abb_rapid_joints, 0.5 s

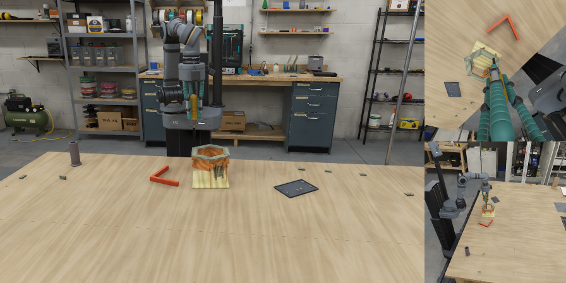R joints 11 -40 4 97 -27 94 9, 467 115 277, 0 2 -100, -16 -99 -2, 30. Torso joints 680. Base. Camera 1678 296 595, -94 -8 -33, -9 100 0
MoveAbsJ [11.3,-39.8,3.7,97.1,-27.1,94.4,9.4], vmax, fine, tool0;
g_MoveTo 30.0;
Set_torso [680.0];
Set_base [0.0,0.0,0.0];

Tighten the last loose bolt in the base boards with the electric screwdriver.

MoveAbsJ [11.4,-40.0,3.6,98.2,-26.5,93.0,10.0], vmax, fine, tool0;
g_MoveTo 20.2;
Set_base [0.0,0.1,0.0];
